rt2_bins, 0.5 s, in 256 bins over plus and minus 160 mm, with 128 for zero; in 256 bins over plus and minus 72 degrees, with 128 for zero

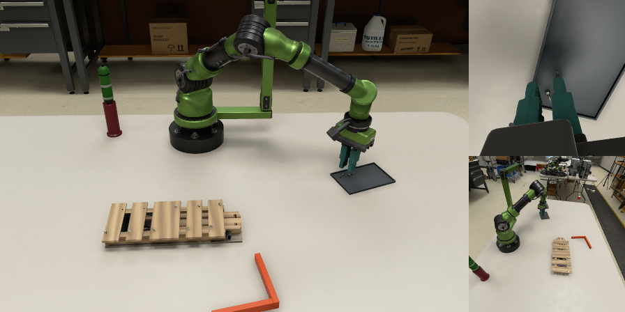R 202 425 37, -2 -2 -100, 70 72 -3, 15. Camera 1177 86 723, -83 2 -56, 3 100 0

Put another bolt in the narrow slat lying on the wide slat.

0 128 129 129 130 126 128 225
